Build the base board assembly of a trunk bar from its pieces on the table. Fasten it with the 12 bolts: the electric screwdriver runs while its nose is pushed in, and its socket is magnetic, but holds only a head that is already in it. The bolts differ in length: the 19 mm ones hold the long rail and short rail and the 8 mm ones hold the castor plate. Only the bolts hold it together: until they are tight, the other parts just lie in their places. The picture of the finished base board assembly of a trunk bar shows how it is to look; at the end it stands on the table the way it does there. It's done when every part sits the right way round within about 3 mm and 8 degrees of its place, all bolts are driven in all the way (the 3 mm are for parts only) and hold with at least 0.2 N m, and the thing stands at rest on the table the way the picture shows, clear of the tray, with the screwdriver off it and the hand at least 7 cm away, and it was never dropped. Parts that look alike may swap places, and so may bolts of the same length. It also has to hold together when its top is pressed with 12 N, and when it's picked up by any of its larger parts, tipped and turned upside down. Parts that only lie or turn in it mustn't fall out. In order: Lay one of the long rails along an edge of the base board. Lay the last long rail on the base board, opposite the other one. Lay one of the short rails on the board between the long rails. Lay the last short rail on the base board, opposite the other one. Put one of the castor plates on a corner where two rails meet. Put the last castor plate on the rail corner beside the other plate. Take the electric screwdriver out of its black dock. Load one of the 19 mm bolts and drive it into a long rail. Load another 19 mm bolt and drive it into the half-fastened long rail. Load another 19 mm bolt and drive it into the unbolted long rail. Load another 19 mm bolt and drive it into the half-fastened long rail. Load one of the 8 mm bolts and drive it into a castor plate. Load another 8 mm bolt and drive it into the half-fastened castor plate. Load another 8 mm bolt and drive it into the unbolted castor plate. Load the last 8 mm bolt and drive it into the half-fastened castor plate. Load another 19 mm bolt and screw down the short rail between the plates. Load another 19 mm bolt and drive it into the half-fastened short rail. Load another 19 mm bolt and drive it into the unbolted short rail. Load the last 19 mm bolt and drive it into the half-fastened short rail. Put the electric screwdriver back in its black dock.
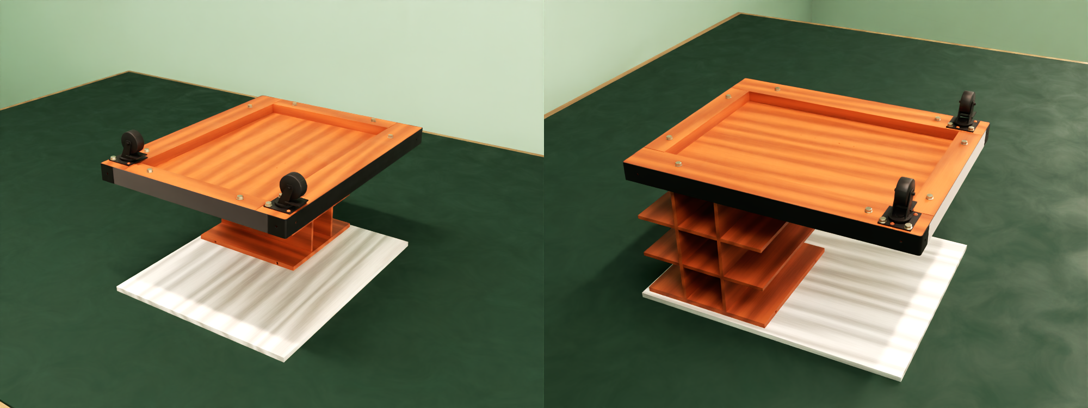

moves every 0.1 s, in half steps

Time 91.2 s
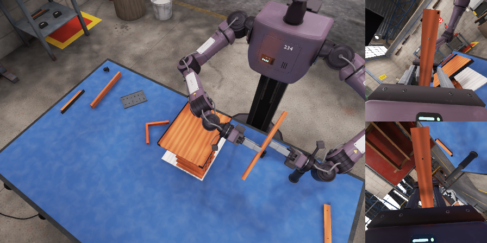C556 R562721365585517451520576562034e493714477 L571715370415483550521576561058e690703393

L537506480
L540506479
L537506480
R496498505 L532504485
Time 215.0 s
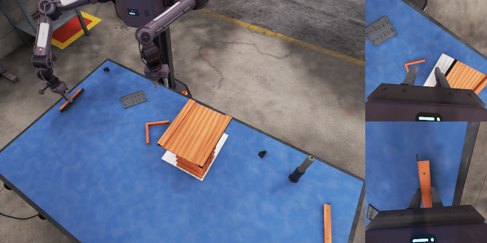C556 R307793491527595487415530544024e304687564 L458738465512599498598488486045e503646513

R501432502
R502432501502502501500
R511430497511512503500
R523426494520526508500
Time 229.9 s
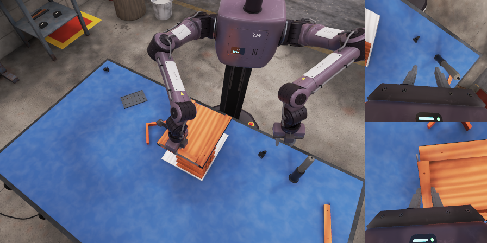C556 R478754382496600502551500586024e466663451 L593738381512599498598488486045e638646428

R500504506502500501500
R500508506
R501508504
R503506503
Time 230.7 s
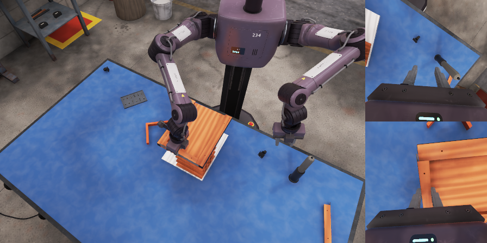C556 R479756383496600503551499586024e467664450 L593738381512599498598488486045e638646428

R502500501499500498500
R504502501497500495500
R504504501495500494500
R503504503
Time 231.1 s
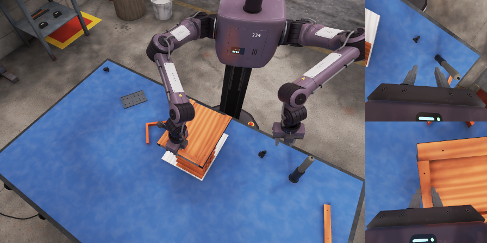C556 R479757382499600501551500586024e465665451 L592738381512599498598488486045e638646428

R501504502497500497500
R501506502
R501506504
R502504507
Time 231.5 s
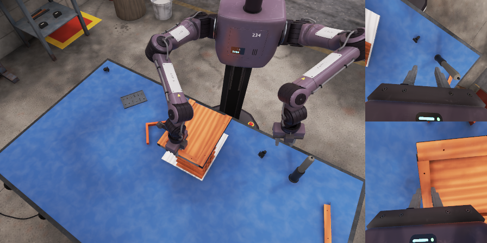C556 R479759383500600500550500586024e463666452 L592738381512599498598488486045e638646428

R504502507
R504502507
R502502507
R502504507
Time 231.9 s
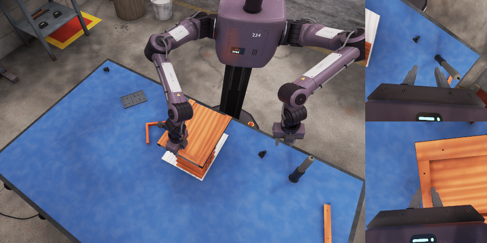C556 R479759383500600499551501586024e462666453 L592738381512599498598488486045e638646428

hold
hold
hold
hold
hold
hold
R502502507
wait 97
R502502507502500499515
R502502507502500499511
hold
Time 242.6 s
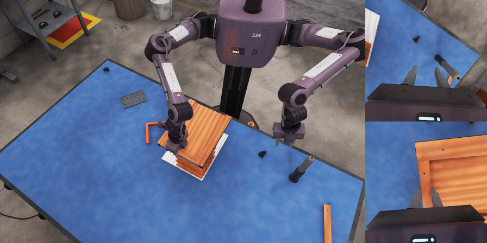C556 R479759383500600500551500586030e462666453 L592738380512599498598488486045e638646428

hold
R501494502
R499484502 L501496504
R501468502500502500500 L501490504
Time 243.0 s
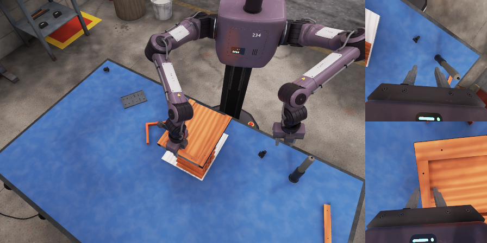C556 R479758383500600501551499586035e463665453 L592738381512599498598488486045e638646429

R509450505498508499500 L502482507
R522442509497520497500e502476507 L502476507e489480507
R542450515498540491500e497478510 L501472504
R556462521500556485504e495484511 L500470500e483480507
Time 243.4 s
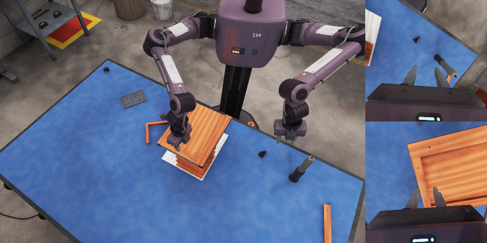C556 R484747385503600499565499576035e461660456 L593733381512599498598488486045e638642431

R564472523501562484500 L501472498
R564482523503564482506e489504509 L501476498
R564492523505564483500 L500486500
R565498522507564483500 L501492502
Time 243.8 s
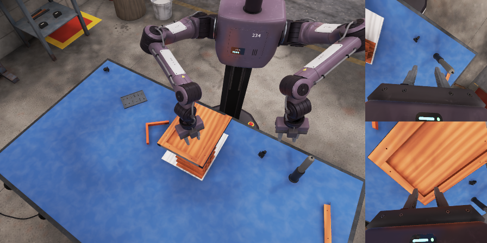C556 R498743389514599496592488538041e457660459 L592728381512599498598488486045e636640432

R566506522508564481500
R563512521510562482500
R558518522510556482500e492528500
R549518519509546484500
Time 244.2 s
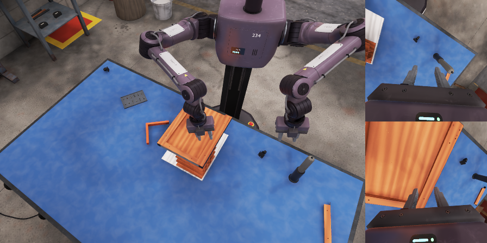C556 R512746394525597493596475492041e454667460 L593728381512599498598488486045e636640432

R534512512505532489500
R520506508504520493500
R509502505
hold
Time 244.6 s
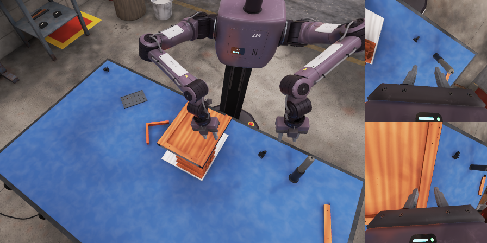C556 R517748395529595492592470475041e453670460 L593728381512599498598488486045e636640432

hold
L501498502
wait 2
B502504500
B504510500
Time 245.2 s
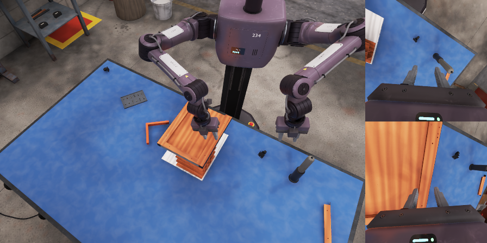C556 R517748395530595492592469475041e454670460 L593728380512599498598487486045e637640432

B507518500
B510525500
B513531500
B515537499
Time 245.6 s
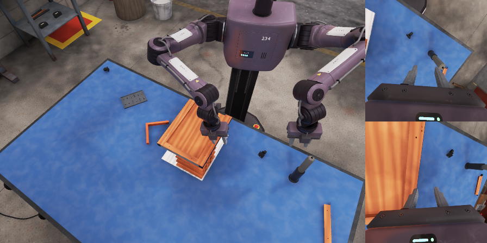C556 R529748388529595492592470475041e463670454 L604728373512599498598488486045e646640426

B517542499
B519547499
B521552500
B523556500
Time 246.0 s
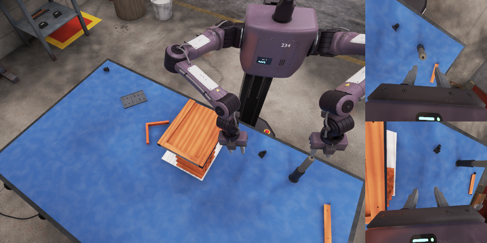C556 R547748375529595492592469475041e482670442 L623728361512599498598487486045e665640414

B524559499
B525562499
B526564499
B526565499
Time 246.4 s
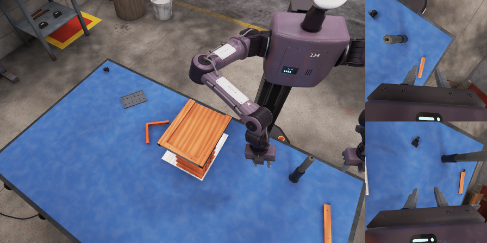C556 R573748359529595492592470474041e506670427 L648728344512599498598488485045e689640398

B527566499
B527566499
B526564500
B525562500
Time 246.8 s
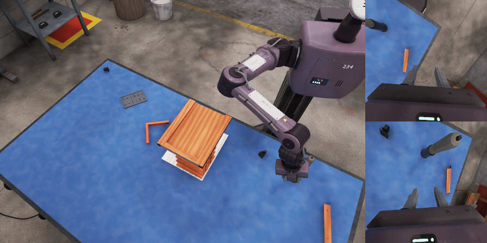C556 R599748342529595492592470474041e532670410 L675728327512599498598488485045e715640381

B524560499
B523557499
B522553499
B520549500
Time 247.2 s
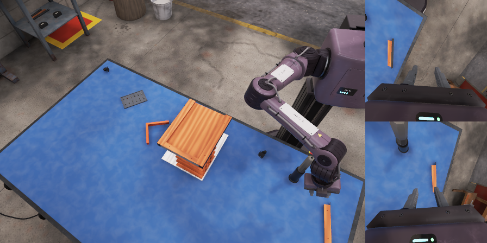C556 R621748328529595492592470474041e555670396 L697728313512599498598488485045e738640366

B518544500
B515538499
B513532499
B510526500
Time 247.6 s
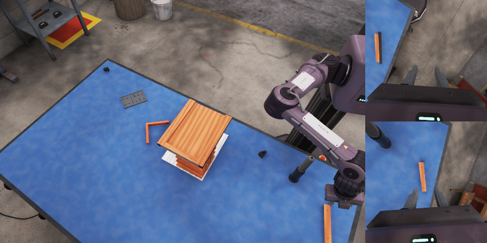C556 R635748319529595492592470474041e571670386 L711728303512599498598488485045e754640356

B508519500
B505512500
B502505500
hold
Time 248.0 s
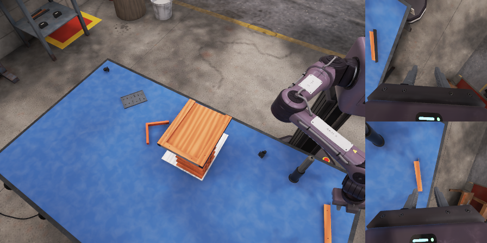C556 R639748316529595492592470474041e576670382 L715728301512599498598488485045e759640352

hold
hold
hold
hold
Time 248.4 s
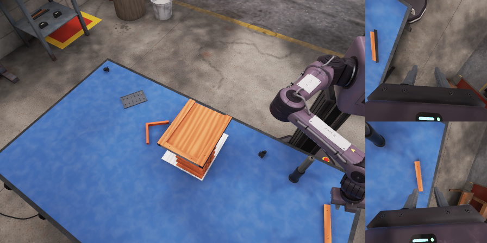C556 R639748317529595492592470474041e576670382 L714728301512599498598488485045e759640352

hold
hold
hold
hold
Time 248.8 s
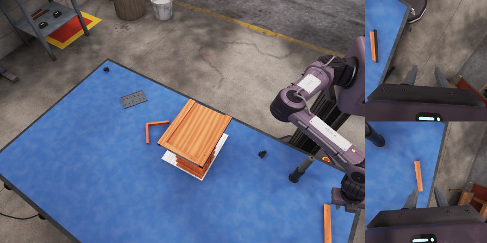C556 R639748316529595492592470474041e576670382 L715728301512599498598488485045e759640352

hold
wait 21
R501502502
R501512502
R501528502
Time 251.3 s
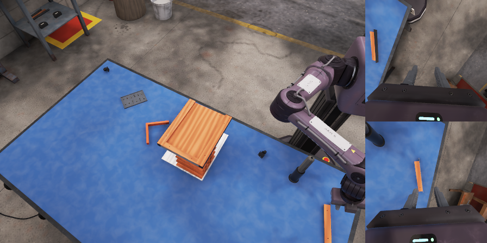C556 R639749316529595492592470474041e576671382 L715728301512599498598488485045e759640352

R501546502
R504562501
R504576501
R504584501e513536485
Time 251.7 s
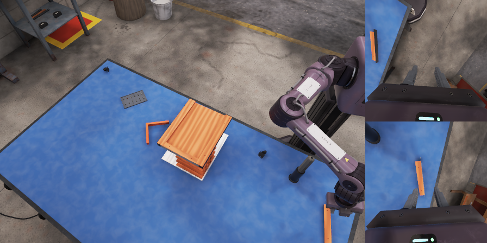C556 R640763316529595492592470474041e577677380 L715728301512599498598488485045e759640352

R504586501
R504578501
R503570503
R503556503
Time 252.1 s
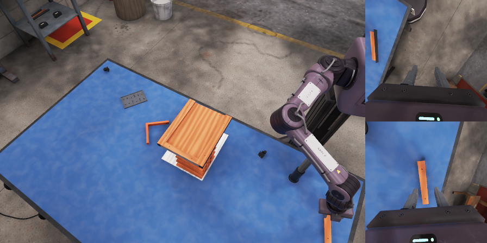C556 R640781316529595492592470474041e579685378 L715728301512599498598488485045e759640353

R501536502
R499518502
hold
R501500502
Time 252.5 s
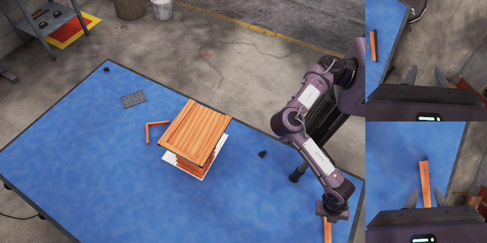C556 R640786316529595492592470474041e580688377 L715728301512599498598488485045e759640353

hold
hold
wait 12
R499500502
R502508501e511500493
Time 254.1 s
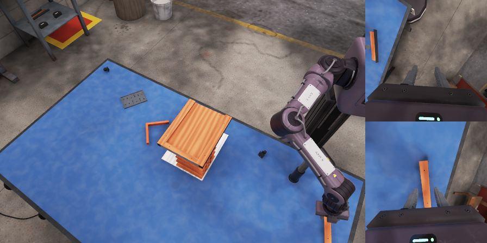C556 R640787316529595492592470474041e580689377 L715728301512599498598488485045e759640352

R506520500
R508528500498500501500
R508534502
R509530498
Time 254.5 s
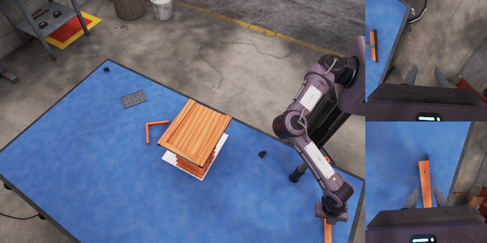C556 R642793316529595491592470474041e583691376 L715728301512599498598488485045e759639352

R508526500
R504518499
R504512501
R504506501
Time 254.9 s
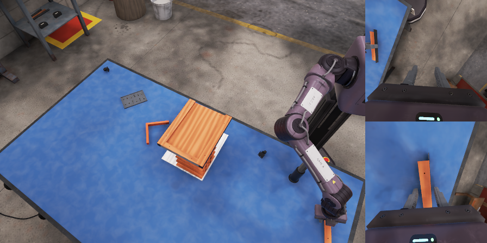C556 R643797315529595491592470474041e585694375 L715728301512599498598488485045e759639352

hold
R501502502
R501502502500500500460
hold
hold
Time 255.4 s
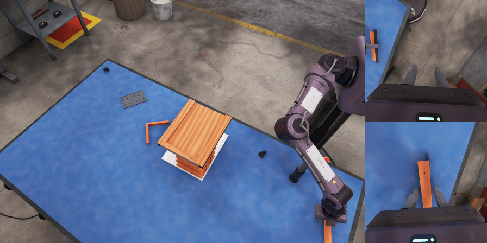C556 R643797315528596491592471474041e585694374 L715728301512599498598488485045e759639352

hold
hold
hold
hold
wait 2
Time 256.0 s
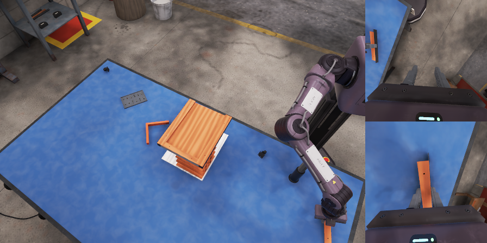C556 R643798315528595491592470474024e585694374 L715728301512599498598488485045e759639352

hold
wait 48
R499488502
R499476502
R499458502
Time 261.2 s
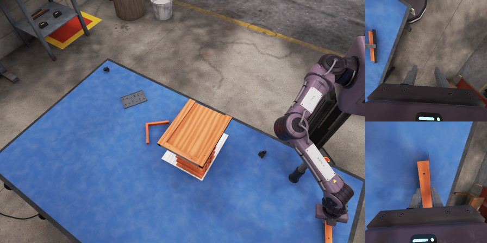C556 R643794315528595491592470474024e584693375 L715728301512599498598488485045e759639352

R499444502e492468500
R501434502500498500500
R500432506499494502500
R508428515498482501500
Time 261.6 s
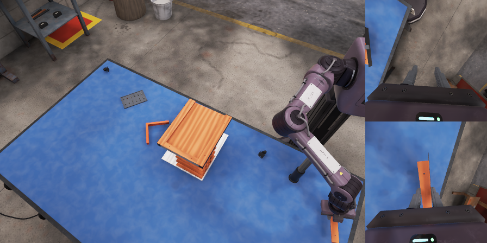C556 R643780316528596491593471478024e581686376 L715728301512599498598488485045e759640353

R517426526495468503500
R526420533491454503500e499450502
R530418540491440503500
R530418547491436503500
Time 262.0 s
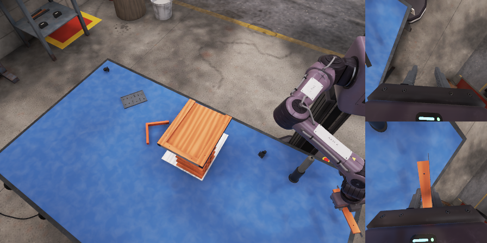C556 R649762324528596496595473517024e580675378 L715728301512599498598488485045e759640352

R531422549490436505500
R529426549488436507500e515444500
R527430550489434509500
R524434553488436511500
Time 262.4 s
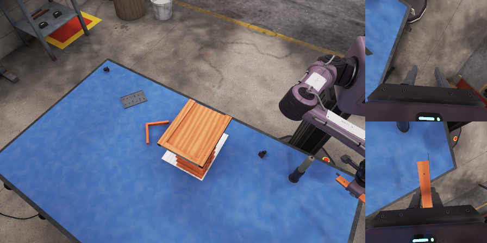C556 R655747334523597500576482562024e581663379 L715728301512599498598488485045e759640352

R524438553488436513500
R523442557491436516500
R522446559492438519500e541434502
R521454556492442519500e548422508
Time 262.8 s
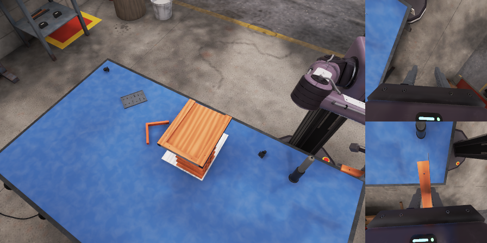C556 R660734346511599501540495592024e587651380 L715728301512599498598488485045e759640352

R518460551494448519500
R511470539497462516500
R505482525499476510500e525470508
R500492513499488504500
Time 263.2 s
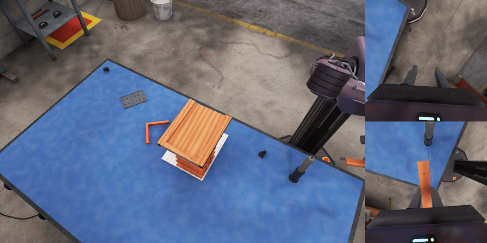C556 R662729353500600500515500599024e595640381 L715728301512599498598488485045e759640352

R500496506
hold
hold
hold
hold
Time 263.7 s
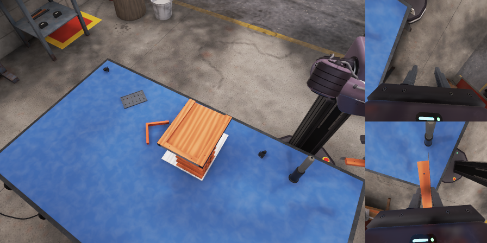C556 R662729353500600500515500599024e596639382 L715728301512599498598488485045e759640352

B499496498
B495486494
B491472489
B487459484
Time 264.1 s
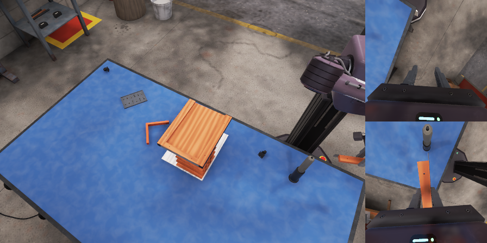C556 R654729358500600500517500599024e589639387 L705729304511599498598488483045e752640354

B483450479
B481446477
B481445477
B483449479
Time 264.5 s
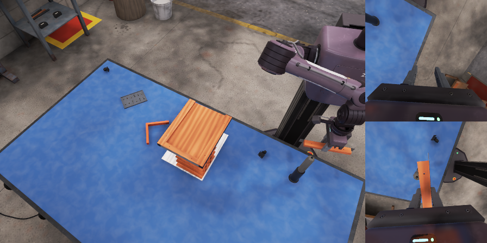C556 R624729374501600500524500597024e564639406 L672728317512599497596487476045e725640363

B485457482
B489468486
B493480491
B497491496
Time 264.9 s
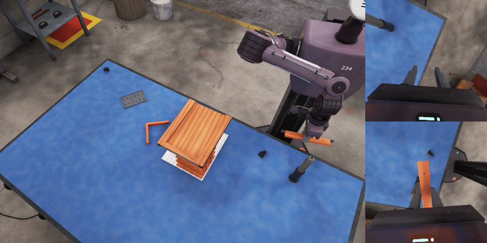C556 R610729383501600499527500596024e550639419 L656728325512599496595487472045e708640369

B498490496
B497479492
B494465486
B491454481
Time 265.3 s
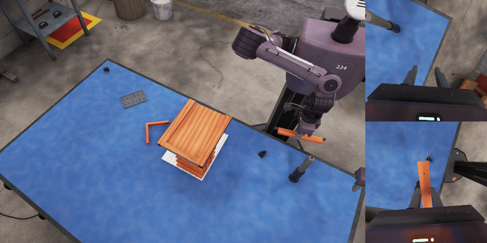C556 R601729388500600500530500595024e541639426 L644729328511599497595489469045e697640372

B489446478
B488443477
B489446479
B490452481
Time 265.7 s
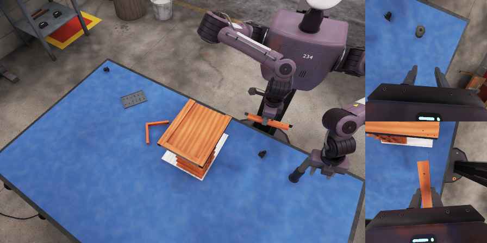C556 R572729406501600499537500593024e517639446 L611728343512599495592487463045e670640381

B492462485
B495474489
B498487494
B499492496
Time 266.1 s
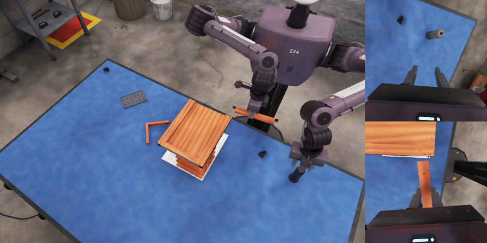C556 R562729413501600499539500592024e506639457 L599728349512599495591487460045e656640387

B499486494
B498472489
B497459484
B497449480
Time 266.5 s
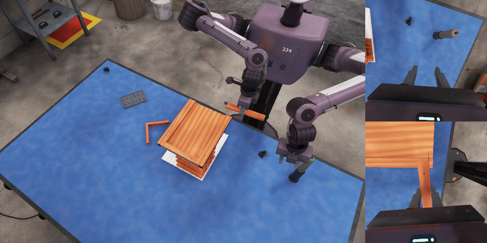C556 R549729421500600500543500590024e495639466 L584728355511599495589488457045e643640391

B496444478
B496443478
B496447480
B497455482
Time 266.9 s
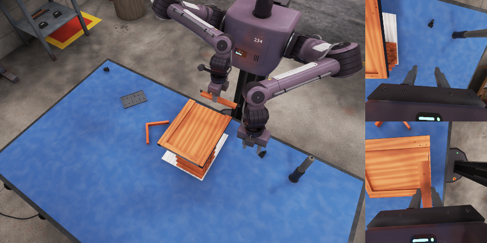C556 R522729438501600499549500587024e472639486 L552728371511599494586487451045e615640401

B497466486
B498478491
hold
hold
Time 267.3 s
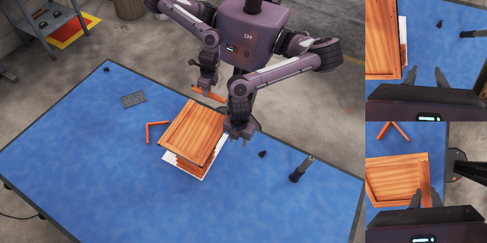C556 R514729444501600499551500586024e463639495 L543728376511599493585487449045e604640407

hold
hold
hold
hold
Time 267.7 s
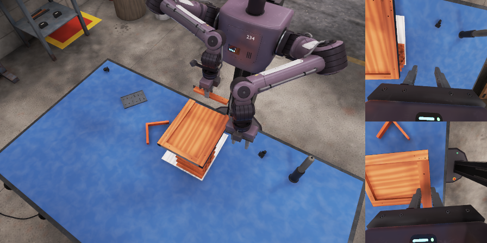C556 R515729443500600500550500586024e464639495 L544728375511599494585488449045e604640406

hold
hold
hold
hold
